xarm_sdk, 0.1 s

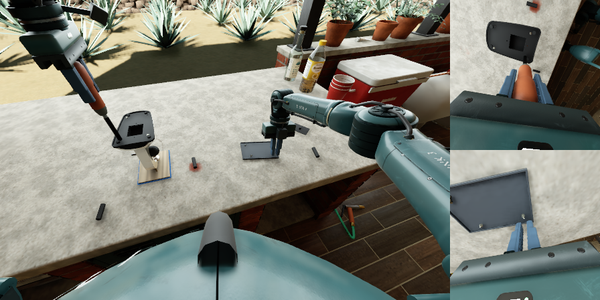R 560 -216 31, -28 -2 -96, 7 -100 0, 10. L 474 290 340, 1 -1 -100, -97 -24 0, 34. Base. Camera 108 -3 529, 68 -2 -73, -3 -100 0
right.set_servo_cartesian([560.0, -215.6, 31.0, 179.7, 16.2, 4.1])
right.set_gripper_position(75)
left.set_servo_cartesian([473.7, 290.3, 339.5, -179.7, -0.6, -76.1])
left.set_gripper_position(263)
base.move(0.0, 0.0, 0.0)

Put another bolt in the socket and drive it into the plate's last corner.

right.set_servo_cartesian([560.4, -215.4, 30.6, 179.7, 16.3, 4.1])
right.set_gripper_position(76)
left.set_servo_cartesian([474.6, 290.9, 335.3, -179.5, -0.7, -76.1])
left.set_gripper_position(0)
